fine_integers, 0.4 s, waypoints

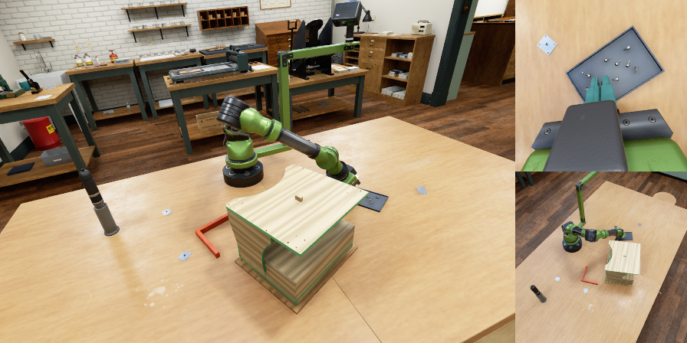R 325 304 781, -7 57 -82, 99 12 0, 6. Camera 957 -238 1350, -83 26 -50, 35 93 -9
32476,30439,78086,-17454,-19661,-5497,600

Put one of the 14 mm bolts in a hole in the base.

32968,25147,85596,-18488,-23272,-1935,29
